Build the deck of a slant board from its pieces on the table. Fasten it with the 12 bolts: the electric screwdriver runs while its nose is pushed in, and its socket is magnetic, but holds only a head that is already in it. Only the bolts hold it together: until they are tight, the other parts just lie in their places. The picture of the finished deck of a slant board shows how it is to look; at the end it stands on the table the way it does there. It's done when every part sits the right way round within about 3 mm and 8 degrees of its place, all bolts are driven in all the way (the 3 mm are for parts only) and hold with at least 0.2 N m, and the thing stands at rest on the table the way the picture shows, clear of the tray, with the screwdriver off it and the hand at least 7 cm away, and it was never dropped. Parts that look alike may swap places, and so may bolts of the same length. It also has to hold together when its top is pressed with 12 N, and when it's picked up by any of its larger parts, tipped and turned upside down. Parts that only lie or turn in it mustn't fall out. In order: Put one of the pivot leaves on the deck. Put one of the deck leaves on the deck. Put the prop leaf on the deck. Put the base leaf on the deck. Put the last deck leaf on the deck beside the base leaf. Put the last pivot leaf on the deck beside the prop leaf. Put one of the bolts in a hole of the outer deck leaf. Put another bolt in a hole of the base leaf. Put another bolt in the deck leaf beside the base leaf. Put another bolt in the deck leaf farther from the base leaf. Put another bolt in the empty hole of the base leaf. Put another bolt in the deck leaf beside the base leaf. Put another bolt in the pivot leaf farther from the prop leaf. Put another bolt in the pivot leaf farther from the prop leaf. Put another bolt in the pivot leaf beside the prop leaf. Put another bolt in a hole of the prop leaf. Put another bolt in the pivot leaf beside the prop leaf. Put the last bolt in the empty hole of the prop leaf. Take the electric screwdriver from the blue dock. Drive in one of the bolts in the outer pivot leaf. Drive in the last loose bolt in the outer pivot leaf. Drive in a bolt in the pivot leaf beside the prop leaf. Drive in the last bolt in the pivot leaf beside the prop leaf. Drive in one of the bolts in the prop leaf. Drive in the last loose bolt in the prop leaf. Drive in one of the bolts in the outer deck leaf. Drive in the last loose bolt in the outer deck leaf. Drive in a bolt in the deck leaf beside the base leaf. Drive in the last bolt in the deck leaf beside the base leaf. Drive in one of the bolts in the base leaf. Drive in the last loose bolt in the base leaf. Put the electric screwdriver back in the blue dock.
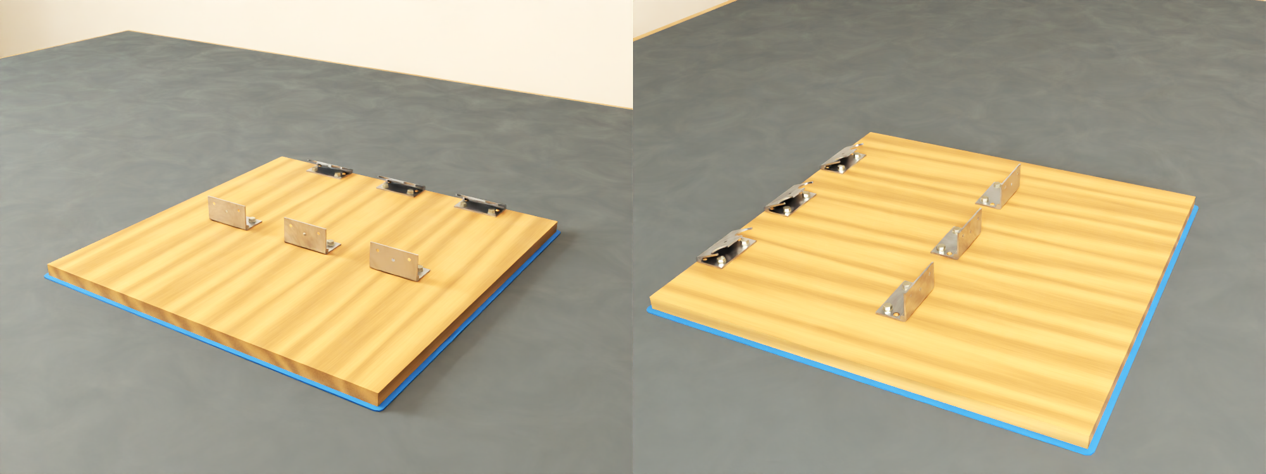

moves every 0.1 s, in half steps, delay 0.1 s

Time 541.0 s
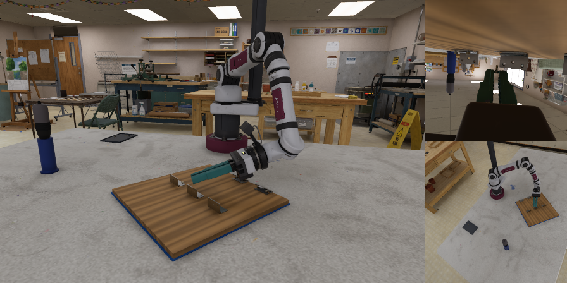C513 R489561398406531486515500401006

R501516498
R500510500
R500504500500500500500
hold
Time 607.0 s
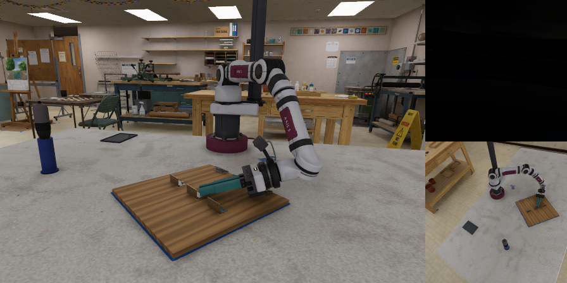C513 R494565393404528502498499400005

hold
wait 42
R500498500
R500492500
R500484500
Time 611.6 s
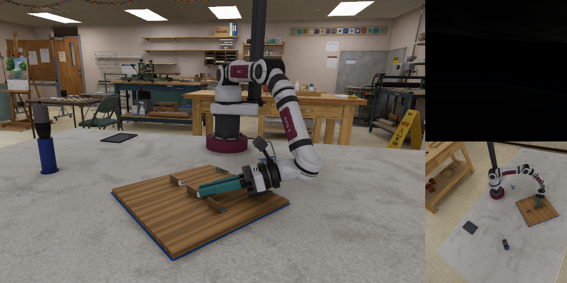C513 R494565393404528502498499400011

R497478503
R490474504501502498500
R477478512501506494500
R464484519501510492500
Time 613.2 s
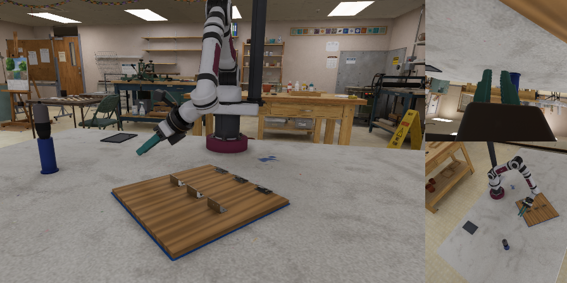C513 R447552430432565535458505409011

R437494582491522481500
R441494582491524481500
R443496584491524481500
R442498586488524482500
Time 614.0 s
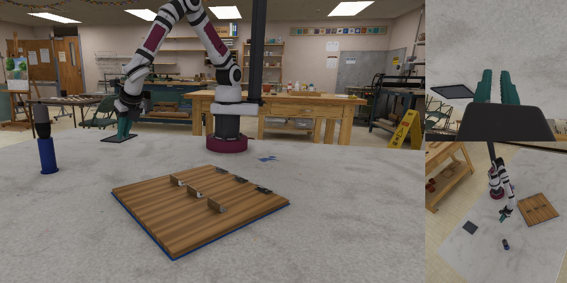C513 R422551468468587538432507427011

R455506590484522487500
R459506591483522489500
R461508592485522489500
R463512593485522489500
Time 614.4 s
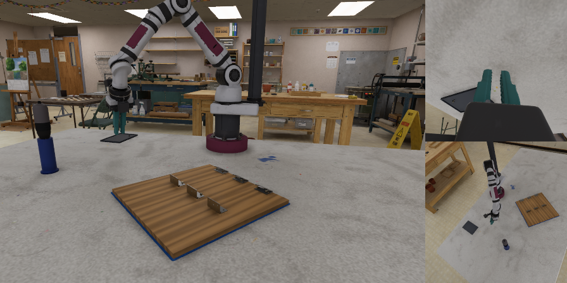C513 R413553488484594530421506439011

R466514594484520491500
R468514597483520493500
R471514599483520493500
R476516598483520495500
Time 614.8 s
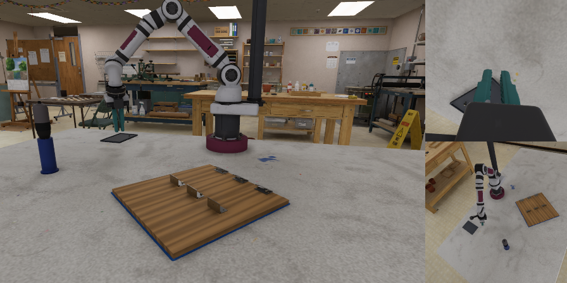C513 R406556508495598519413505452011

R480518598483520495500
R485520598484518496500
R488520595484518497500
R492518590486516498500
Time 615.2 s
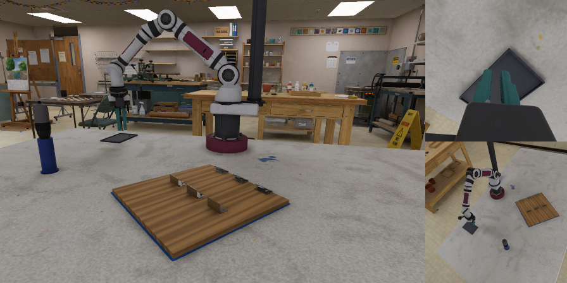C513 R403560529501600505407503464011

R496516576487514499500
R498516562491512501500
R500516546494508499500
R500518530496504500500
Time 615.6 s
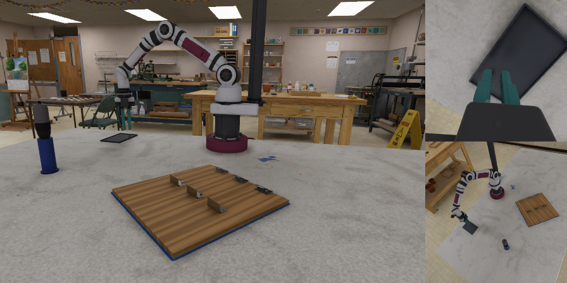C513 R402563544502600496404501473011

R501518513
R500518504
R502514501
R500510500
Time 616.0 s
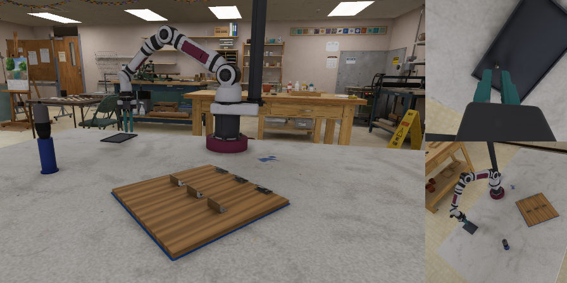C513 R402567548502600494403500475011

R500506500
R500502500500502500500
hold
hold
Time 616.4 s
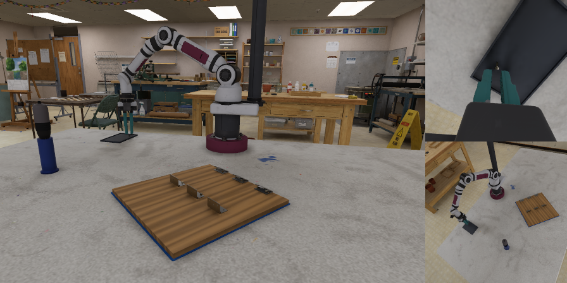C513 R402568548502600494403500475011

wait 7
R500502500
R500504500498500499500
R500506500496500498500
R500506500
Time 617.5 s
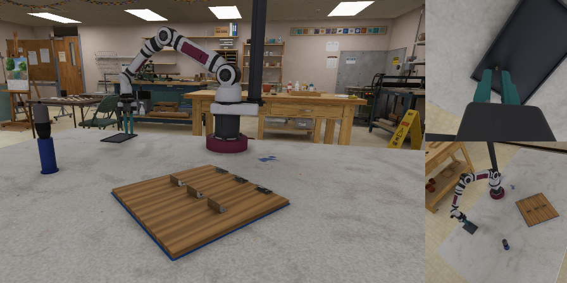C513 R402569548502600492403500476011

R499506502
R499506502
R500506500
hold
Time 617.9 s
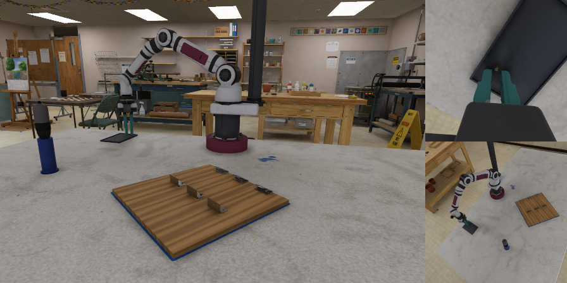C513 R402571548502600492403500476011

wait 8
R500500500500500500497
R500500500500500500508
hold
hold
R500500500500500500497
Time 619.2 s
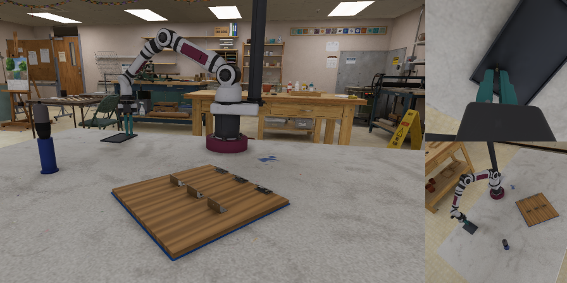C513 R402571548502600492403500476010

R500500500500500500497
hold
hold
hold
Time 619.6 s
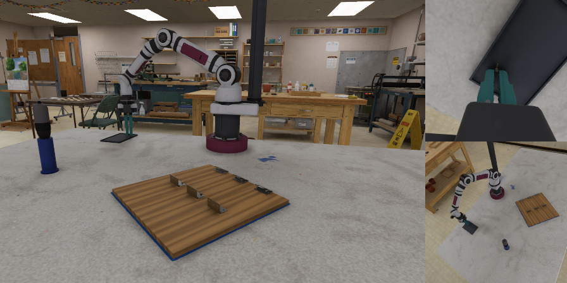C513 R402571548502600492403500476005

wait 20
R500496500
R500490500
R499482497
R499476493502498501500
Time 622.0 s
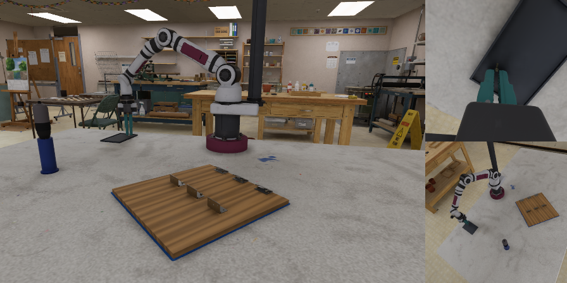C513 R402569548502600492403500476005

R498476484504494502500
R496484472504492502500
R495486456506488502500
R497486440510484502500
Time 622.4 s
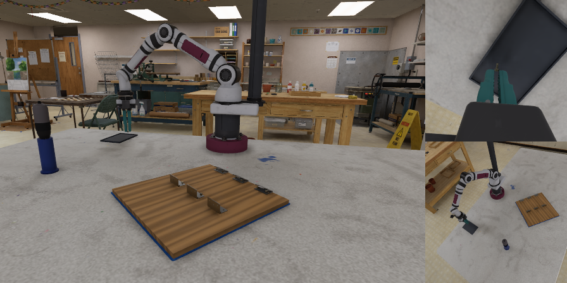C513 R402565543501600495404500471005

R497482425511480505500
R499482410512478507500
R502482403514476508500
R506482403514474508500
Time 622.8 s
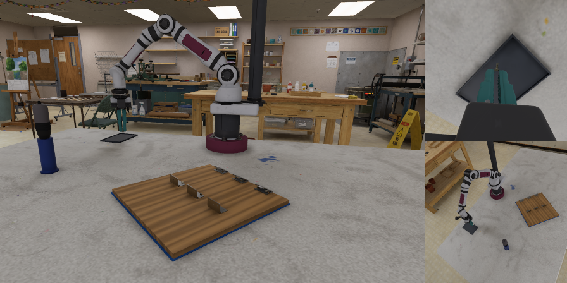C513 R401561525497600505410499457005

R511482403512474507500
R516484400511472509500
R521484400512472512500
R522486401512472512500
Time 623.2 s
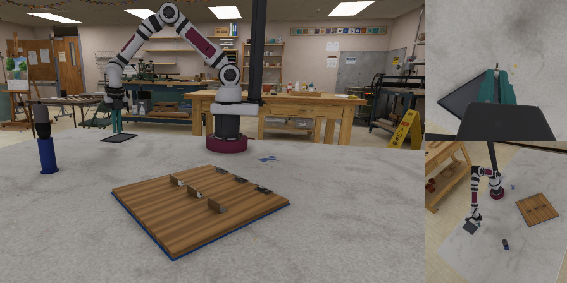C513 R404557504487598515421499439005

R524488402511472511500
R526488402511472511500
R530490404510472513500
R534490406509472515500
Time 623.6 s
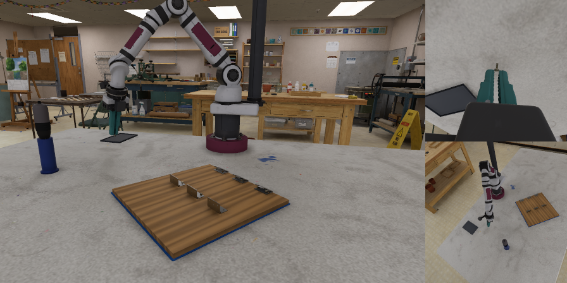C513 R409554482474594520436499423005

R537492407509472515500
R540494406509470515500
R544494408506470516500
R547494409506470516500
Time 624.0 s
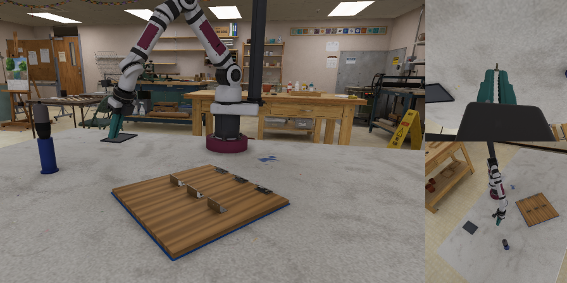C513 R417552462458589520454499411005

R548496412506470518500
R550496413504470517500
R553496412504470517500
R557500411503470519500
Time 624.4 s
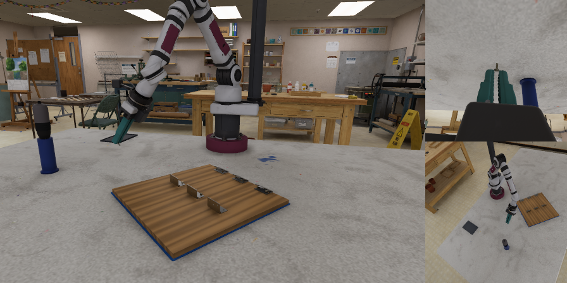C513 R428551442443581513476498403005

R559504412501470518500
R562504415501472518500
R566504417501472518500
R567506418499470517500
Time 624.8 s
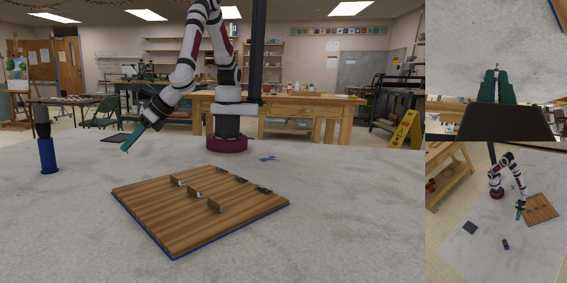C513 R440551425431573503495499400005

R570506421497470516500
R573506425497472518500
R576508428497472518500
R578510429496472516500
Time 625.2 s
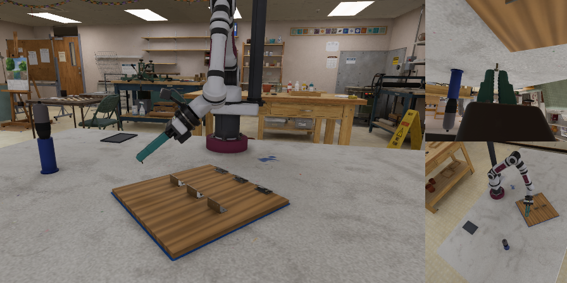C513 R457552406422561485519499402005

R582510430496472516500
R585510434495472517500
R587512439493472517500
R590514442492474514500
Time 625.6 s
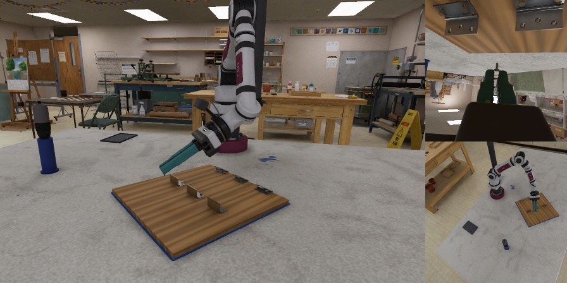C513 R476554391420550467539500408005

R590514447492474514500
R589514453492476514500
R582512461493478512500
R569510471494482508500
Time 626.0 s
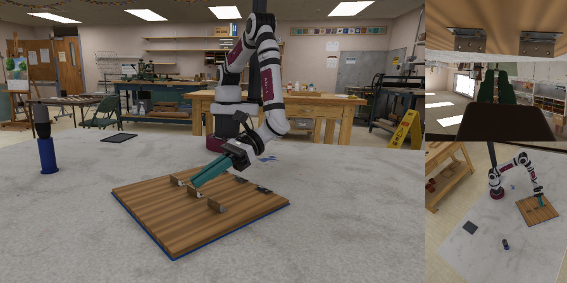C513 R495557380423540450554500416005

R552512479495486507500
R537514485496490505500
R522516490498492504500
R509516493
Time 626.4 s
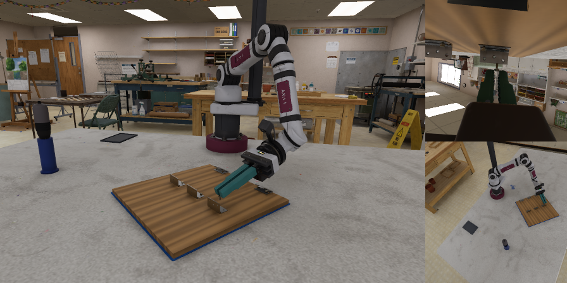C513 R506560376426534442562501421005

R503516497
R500512500
R500508500
hold
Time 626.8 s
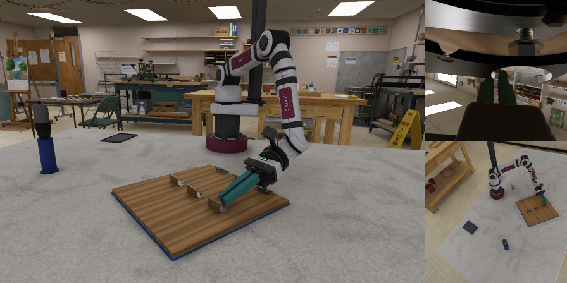C513 R507563376426534441563501422005

hold
hold
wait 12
R499502502499500497500
R499502502498500495500
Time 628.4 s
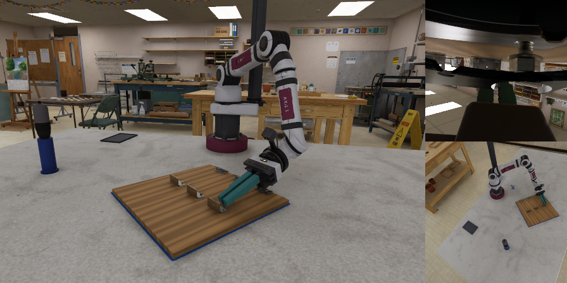C513 R507563376427534441563500422005

R499502502
R500504500
hold
hold
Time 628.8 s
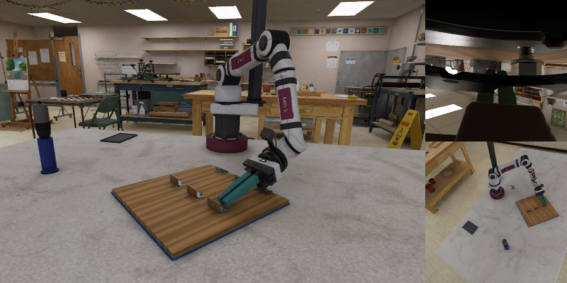C513 R507564376427535441563499422005

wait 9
R500502500
R500504500
R500504500
R500504500
R500504500
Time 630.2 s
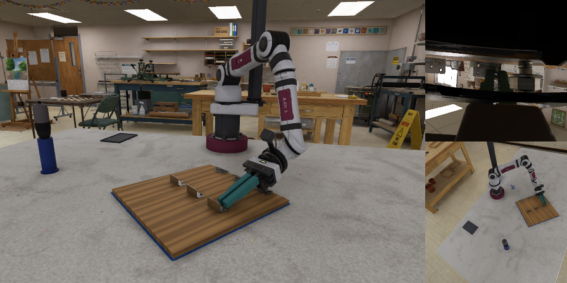C513 R507565376427535441563499422005

R500504500
R500504500
hold
hold
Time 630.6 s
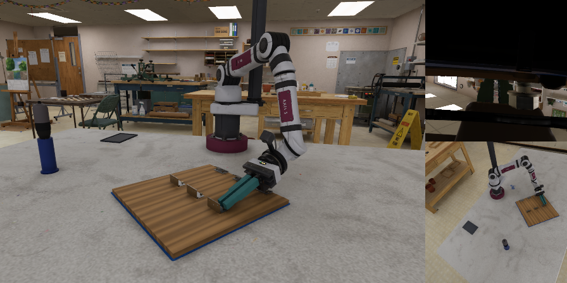C513 R507565376427535441563499422005

hold
hold
hold
hold
hold
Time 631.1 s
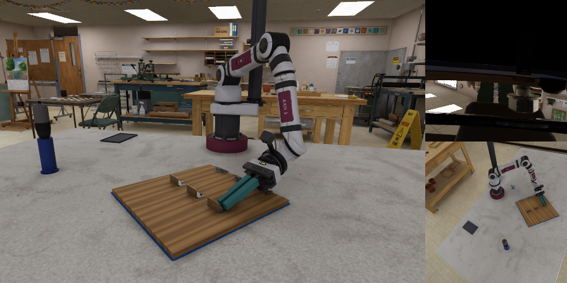C513 R507565376427535441563499422005

hold
R500500500500500500506
hold
hold
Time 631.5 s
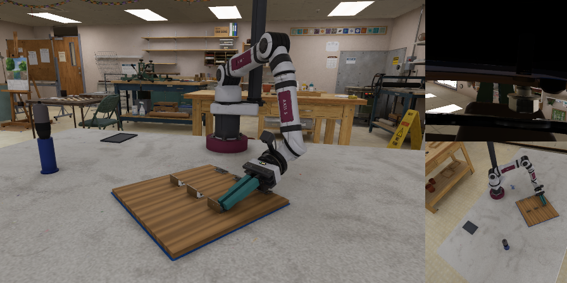C513 R507565376427535441563499422011

hold
hold
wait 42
R500496500
R500488500
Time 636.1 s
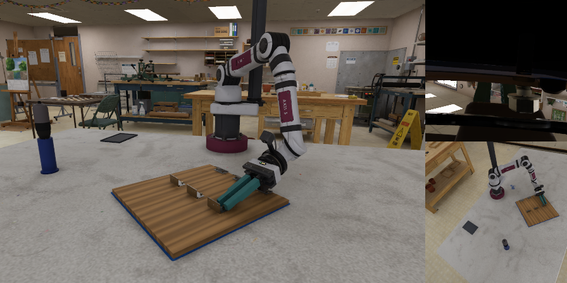C513 R507565376427535441563499422011

R497480501499502497500
R493474501499504497500
R486472503497508497504
R473470506492516492500
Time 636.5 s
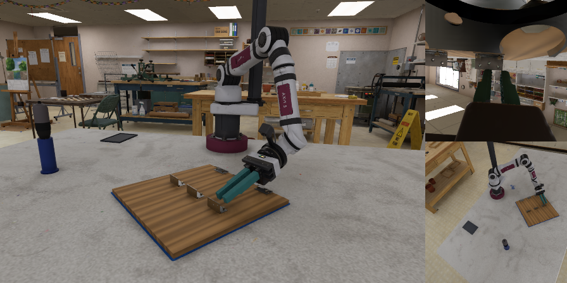C513 R506561376427536442561497421011

R457470510488524486500
R442468514484532480500
R429462518482542477508
R421460523479548474500
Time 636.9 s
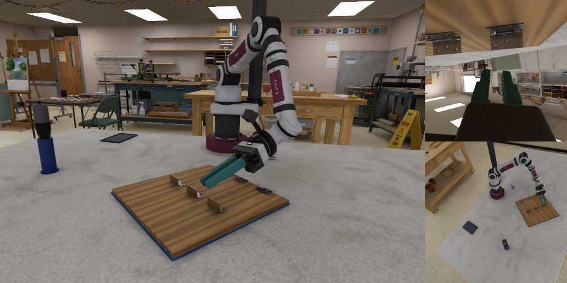C513 R493553379420541456539480410023

R419460527473552471510
R418460528470552472500
R418462528472552473511
R419464531472552473500
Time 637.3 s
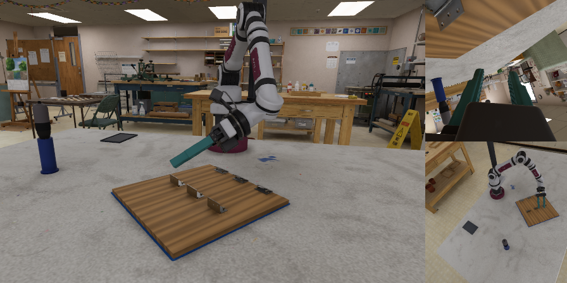C513 R477545385417551476502459409040

R421466532470552474509
R424468531467552475500
R425472533468552478507
R427472534468552478500
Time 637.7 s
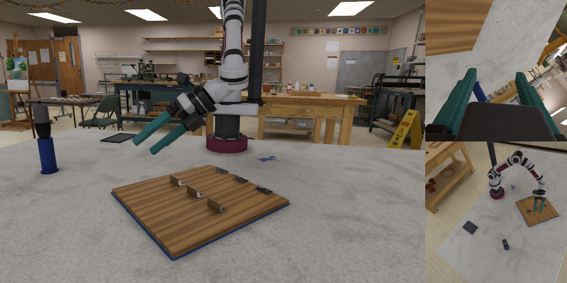C513 R458537393424565496454442433061

R426476536467552480500
R426478536467552480500
R427480539467552480500
R429480539467552481500
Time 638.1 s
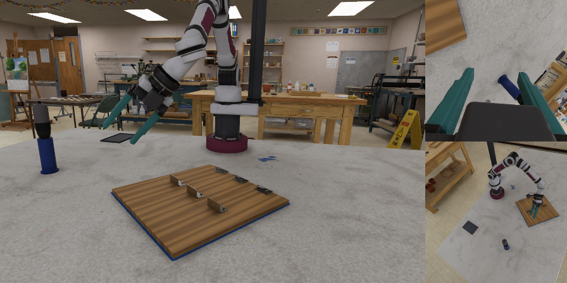C513 R442533401437577505425440473061

R426482540466552483504
R425486544468552484500
R425488544467552486500
R425490544467554486500
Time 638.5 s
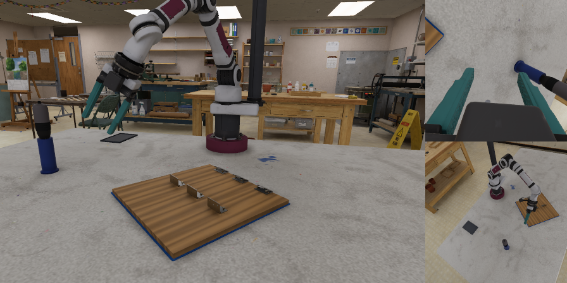C513 R426529410450586507416450520065

R426492547467554486497
R427494549466552488500
R425496553466552488500
R426500558466554488500
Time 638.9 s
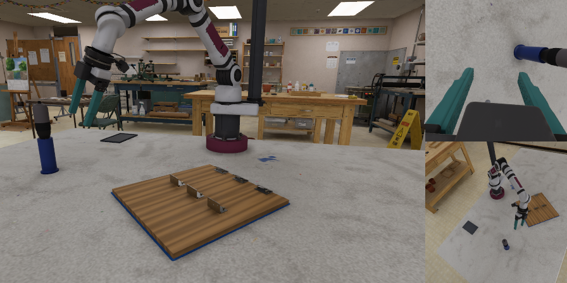C513 R410528421462592501429470564062

R428502556467552490500
R435502555471548492500
R442502549475542492500
R452504541481534494500
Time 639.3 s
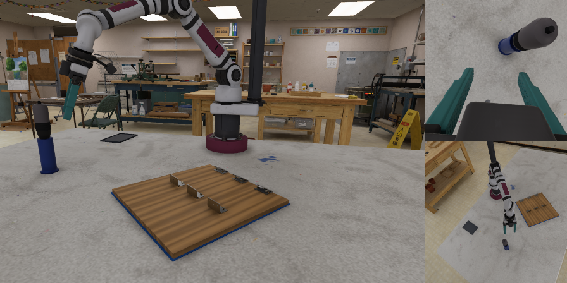C513 R395529433468595493456492590062

R462508529486524496500
R470512515492514499500
R474516504496508500500
R477518497
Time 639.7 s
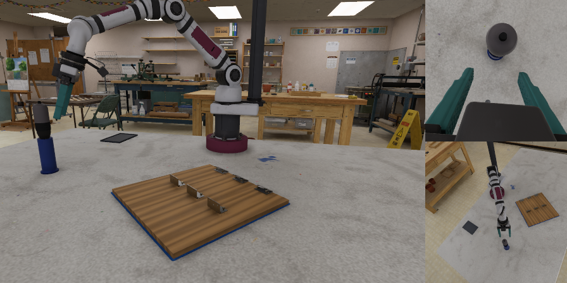C513 R388531437469595490469500595062

R483518495
R487512495
R493506497
hold
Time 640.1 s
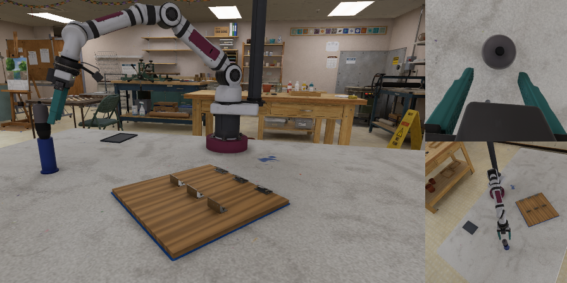C513 R385534436469594490469500595062

hold
R500500500
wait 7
R498502499
R493506497
R487512495
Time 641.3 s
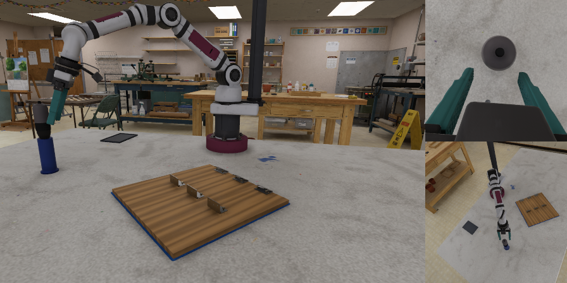C513 R385534436469594490469500595062

R481518494
R475524492
R473524491
R475522492
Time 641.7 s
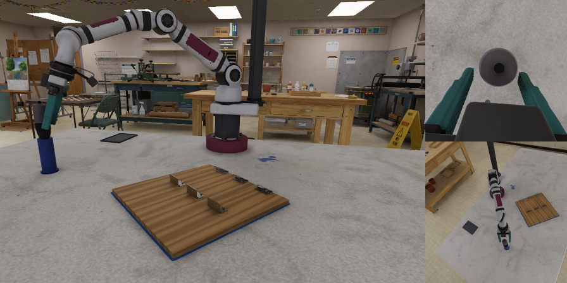C513 R380539435469595490469500595062

R480518491
R485512494
R491506496
hold
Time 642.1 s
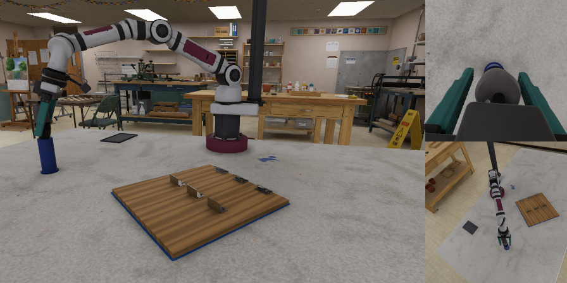C513 R376542433469595490469500595062

hold
R500498500500500500460
R500500500500500500460
R500500500500500500460
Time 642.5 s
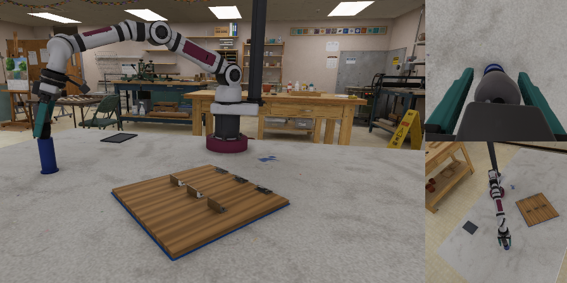C513 R376542433469594490469500595052

R500500500500500500460
R500500500500500500490
R500500500500500500490
R500500500500500500490
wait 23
R500496500
R500488500
R502476501
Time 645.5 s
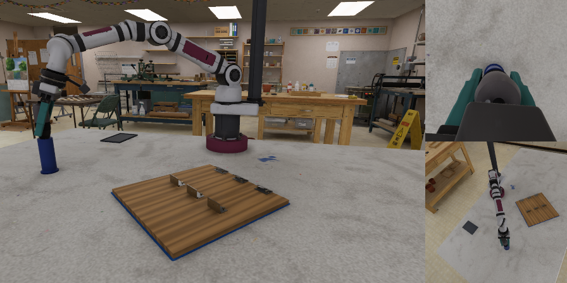C513 R376542433469594490469500595038

R502458501
R502444501
R501436503
R501432503
